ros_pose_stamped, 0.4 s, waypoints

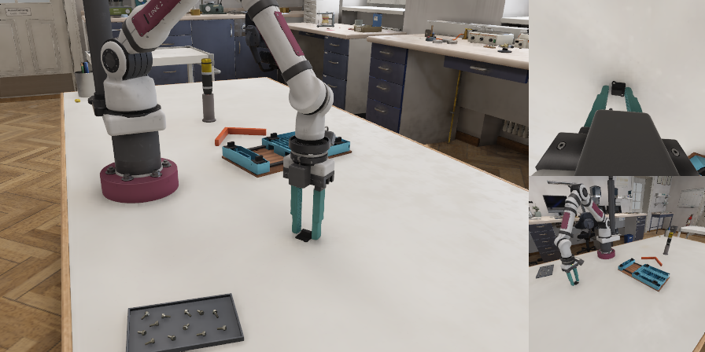R 246 -348 777, 0 0 -100, -54 84 0, 30. Camera -107 -1009 1186, 35 86 -38, 93 -38 0
pose: {position: {x: 0.2455, y: -0.3480, z: 0.7772}, orientation: {x: -0.281, y: 0.960, z: 0.000, w: 0.001}}
gripper: {position: 0.0299}

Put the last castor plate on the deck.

pose: {position: {x: 0.2456, y: -0.3481, z: 0.7772}, orientation: {x: -0.277, y: 0.961, z: 0.000, w: 0.000}}
gripper: {position: 0.0269}
